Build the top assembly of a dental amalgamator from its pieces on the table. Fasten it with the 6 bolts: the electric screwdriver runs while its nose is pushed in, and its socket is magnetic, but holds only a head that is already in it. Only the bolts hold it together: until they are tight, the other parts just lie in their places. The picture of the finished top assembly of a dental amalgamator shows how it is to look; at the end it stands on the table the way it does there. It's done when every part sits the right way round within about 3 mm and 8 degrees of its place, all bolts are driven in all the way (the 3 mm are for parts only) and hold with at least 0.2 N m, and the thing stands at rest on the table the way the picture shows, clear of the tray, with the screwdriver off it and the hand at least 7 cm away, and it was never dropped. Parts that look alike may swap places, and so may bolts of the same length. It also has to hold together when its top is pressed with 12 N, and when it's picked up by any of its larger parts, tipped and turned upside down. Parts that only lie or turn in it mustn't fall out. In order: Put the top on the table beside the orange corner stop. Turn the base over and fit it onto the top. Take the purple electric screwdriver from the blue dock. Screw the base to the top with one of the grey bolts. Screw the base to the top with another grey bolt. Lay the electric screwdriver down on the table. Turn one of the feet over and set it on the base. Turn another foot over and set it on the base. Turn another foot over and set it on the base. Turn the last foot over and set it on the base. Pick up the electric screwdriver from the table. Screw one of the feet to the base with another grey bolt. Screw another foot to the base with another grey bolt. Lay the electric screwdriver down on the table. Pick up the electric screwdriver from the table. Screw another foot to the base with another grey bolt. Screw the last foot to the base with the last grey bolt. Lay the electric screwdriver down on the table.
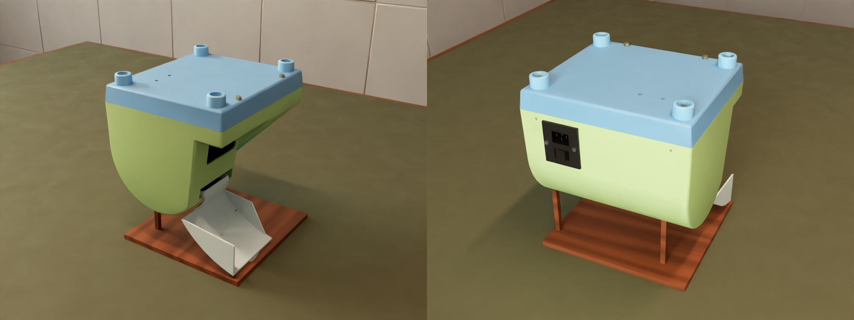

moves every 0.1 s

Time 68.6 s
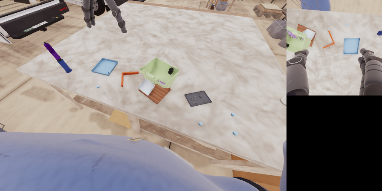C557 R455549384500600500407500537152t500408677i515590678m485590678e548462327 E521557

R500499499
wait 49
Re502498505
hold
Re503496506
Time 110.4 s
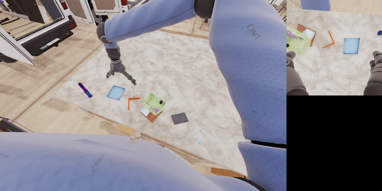C557 R454645384500600500407500537152t500381657i515618661m485618661e551517354 E521557

hold
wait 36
Rt500501501i500499501m500499501
R502500498500499500500t500509508i500490506m500490506
R506501496500497500500t500512511i500487509m500487509
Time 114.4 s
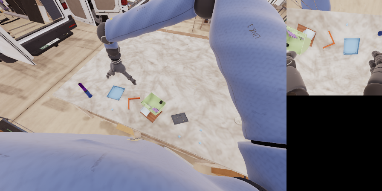C557 R455645383500600500407500536152t500385661i515613664m485613664e551517354 E521557

R513504493500493500500t500512510i500488508m500488508
R522506490500489500500t500513509i500489507m500489507
R531509486500485500500t500503501i500497501m500497501
R539512484500481500500t500508505i500493504m500493504e534495497
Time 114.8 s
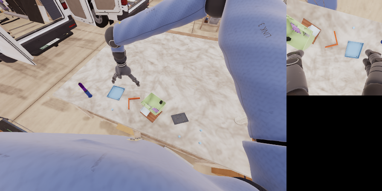C557 R465649379500600500402500518152t500397669i515602671m485602671e559517353 E522557

R543513482500479500500t500518508i500485507m500485507
R545513480500478500500t500530511i500476509m500476509
R545514480500478500500t500529509i500477508m500477508e538495494
R545516481500478500500t500489497i500507499m500507499
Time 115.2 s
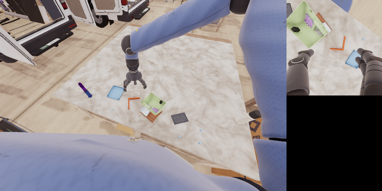C557 R484655371499600501401500485130t500426681i515579680m485579680e574514351 E521557

R544515481499477500500t500479494
R544514481499477500500e533496492
R546514481500477499500
R545514482500478499500i500501499m500501499
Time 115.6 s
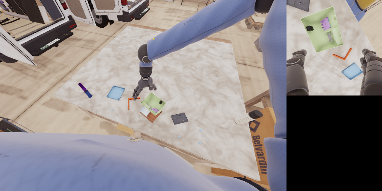C557 R504662363500600501412500452152t500403674i515595676m485595676e588512347 E521557

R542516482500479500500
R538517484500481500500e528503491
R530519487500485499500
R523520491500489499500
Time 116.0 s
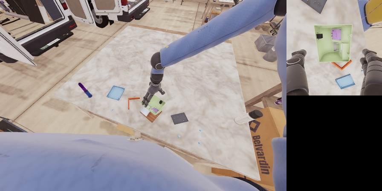C557 R519670357500600501427500431152t500403674i515595675m485595675e600513344 E521557

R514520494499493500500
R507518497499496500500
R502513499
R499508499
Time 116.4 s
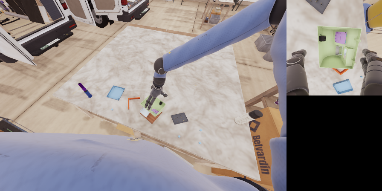C557 R522677356499600500431499428152t500403674i515595675m485595675e603519344 E521557

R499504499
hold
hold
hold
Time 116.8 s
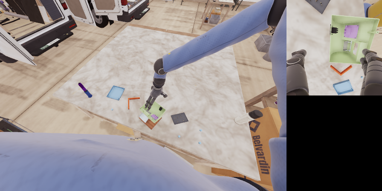C557 R522678356499600500431499428152t500403674i515595675m485595675e603520345 E521557

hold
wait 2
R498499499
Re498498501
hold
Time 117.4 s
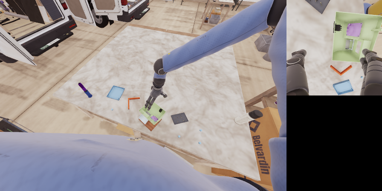C557 R522678356499600500431499428152t500403674i515595675m485595675e602520345 E521557

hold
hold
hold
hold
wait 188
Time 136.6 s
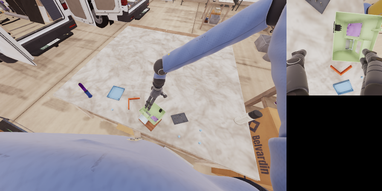C557 R522679356499600500431499428152t500403674i515595675m485595675e602520345 E521557

R498497498
R498494494
R497489487500501499500
R495484479
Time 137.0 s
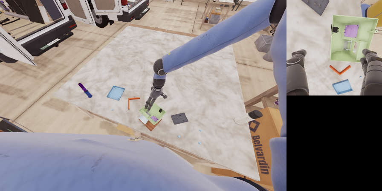C557 R522676353500600500430500428152t500403674i515595675m485595675e602518344 E521557

R493483473500501500500
R493486468500502500500e500491497
R494494469
R495504474500501499500
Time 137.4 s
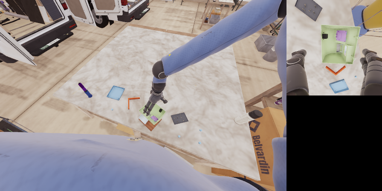C557 R519671340500600501429500430152t500403674i515595675m485595675e601514344 E521557

R496511483
R497515489
R498513495500500500500
R499508498
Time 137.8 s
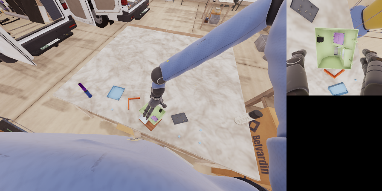C557 R519677336500600501429501430152t500403674i515595675m485595675e600519346 E521557

R499504499
hold
hold
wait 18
R498500499
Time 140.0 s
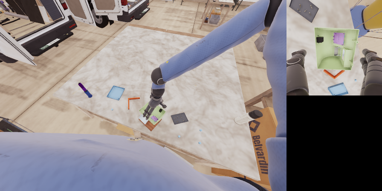C557 R519678336500600501429501430152t500403674i515595675m485595675e600521346 E521557

R497501499
R497504499
R495508500500499500500
R495512500e497510503
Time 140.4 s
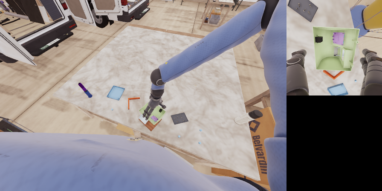C557 R518680336500600500429500430152t500403674i515595675m485595675e599523347 E521557

R496514501500499500500
R497514500
R498513499
R499512499
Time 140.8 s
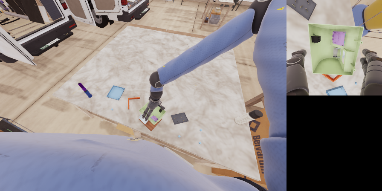C557 R517686336500600500430500429152t500403674i515595675m485595675e597528348 E521557

R499511500
R498509500
R498506499
R499503499
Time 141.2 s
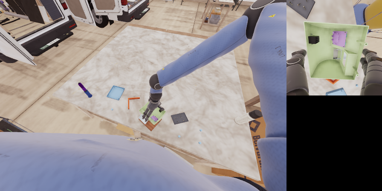C557 R517690337500600500430500429152t500403674i515595675m485595675e597532349 E521557

hold
hold
hold
Rt500512503i500492503m500492503
Rt500515503i500488503m500488503
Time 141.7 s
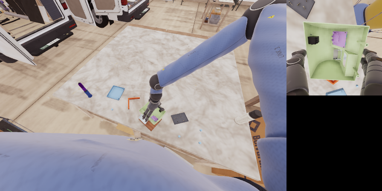C557 R517690337500600500430500429152t500405675i515594676m485594676e597532349 E521557

hold
Rt500502501i500492501m500492501
Rt500510504i500491503m500491503
Rt500524507i500482506m500482506
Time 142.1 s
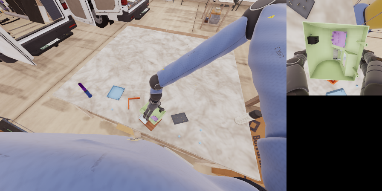C557 R517690337500600501430500429150t500413677i515585678m485585678e597532349 E521557

Rt500537507i500474506m500475506
Ri500474506m500474506
Rt500536505i500472505m500472505
hold
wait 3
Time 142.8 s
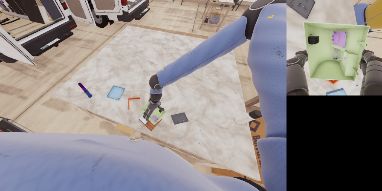C557 R517690337500600501430501429148t500415677i515585678m485585678e596532349 E521557

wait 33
R498497499
R498495500
R497492501500501500500e502493499
R495489503500503500500
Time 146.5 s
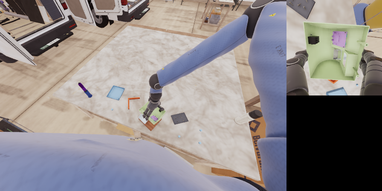C557 R517689337500600501429501430148t500415677i515585678m485585678e596531349 E521557

R491487508500505500500
R487489513499508500500
R482491519499512500500e492498502
R478494523500515500500
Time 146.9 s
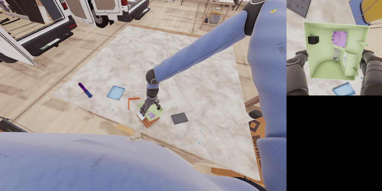C557 R511685344500600500419500441148t500415677i515585678m485585678e594529350 E521557

R475495526501517500500
R473496527500519500500e485507505
R473495528500519500500
R473493528501518501500
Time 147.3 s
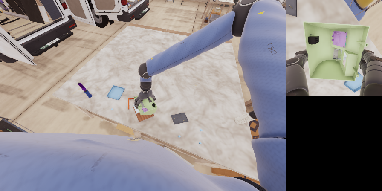C557 R500683355500600499406500465147t500415677i515585678m485585678e587531352 E521557

R474494527501518501500e485507505
R476497526501517500500
R479500522500513500500
R482503517500510500500
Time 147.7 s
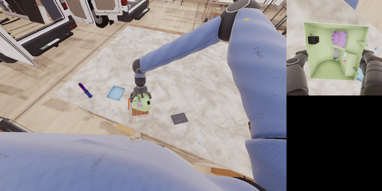C557 R492685366499600499401499487147t500415677i515585678m485585678e580536354 E521557

R486505513501507500500
R489508508501504500500
R493508505
R495506503
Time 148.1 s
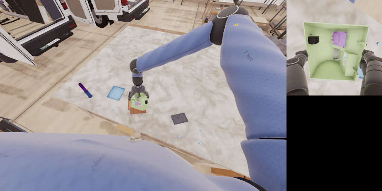C557 R488689370500600500400500493147t500415677i515585678m485585678e576541355 E521557

R497504501
R497502500
hold
hold
hold
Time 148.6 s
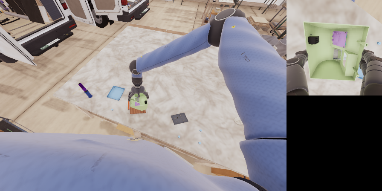C557 R487690370499600500400499492147t500415677i515585678m485585678e575542355 E521557

hold
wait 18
R499498500
R498499501
R497499502e497500500
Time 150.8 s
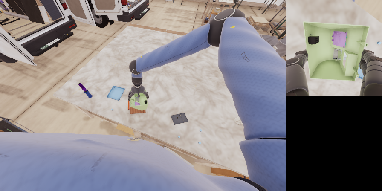C557 R486690371499600500400499492147t500415677i515585678m485585678e575542355 E521557

R496499502500499500500
R496499502
R496499503
R497500503
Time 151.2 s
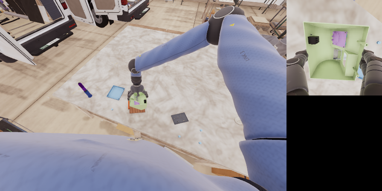C557 R485689372499600500400499491147t500415677i515585678m485585678e573541356 E521557

R497500502
R498500500
R499501499
R499501500t500535506
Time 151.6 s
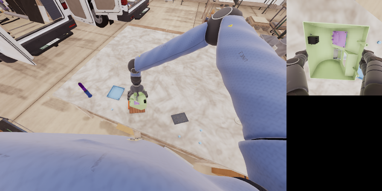C557 R485690373500600500400500491147t500415677i515585678m485585678e572541356 E521557

R499501500
hold
R500502500t500521505i500483504m500484504
Rt500503501i500497501m500497501
Rt500499500i500501500m500501500
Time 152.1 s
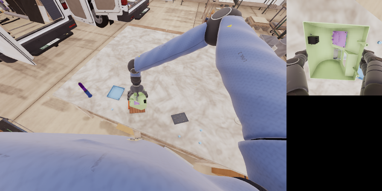C557 R485690373500600500400500491150t500413677i515586678m485586678e572542356 E521557

Rt500498500i500502500m500502500
Rt500497501i500503501m500503501
Rt500494500i500505500m500505500
Rt500491497i500507498m500507498
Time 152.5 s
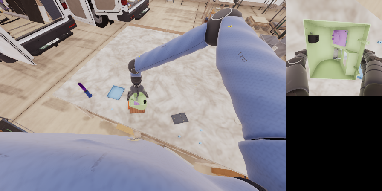C557 R485690373499600500400499491152t500407677i515593677m485593677e572542356 E521557

Rt500492496i500506497m500506497
Rt500497497i500503498m500503498
Rt500500499i500500499m500500499
Ri500499500m500499500
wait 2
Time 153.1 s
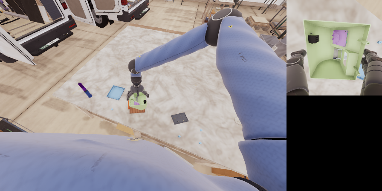C557 R485690373499600500400499492152t500403673i515595675m485595675e573542356 E521557

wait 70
R499497499
R499494499
R499489500
R500482500e502487499
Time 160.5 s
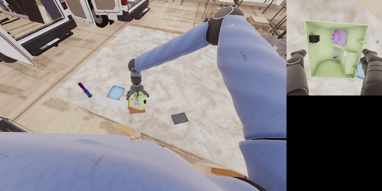C557 R485688373499600500400499492152t500403673i515595675m485595675e573541356 E521557

R500476500
R500470501
R500467500
R499462500e506473495
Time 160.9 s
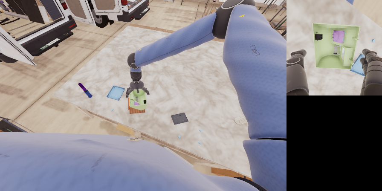C557 R485677373499600500400499492152t500403673i515595675m485595675e575533355 E521557

R499461499
R498462498
R499467498
R499478498e503485497
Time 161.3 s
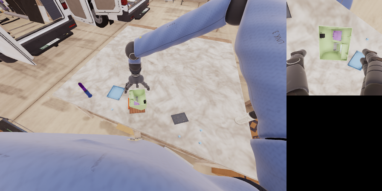C557 R485661373499600501400499492152t500403673i515595675m485595675e577521352 E521557

R499487499
hold
hold
hold
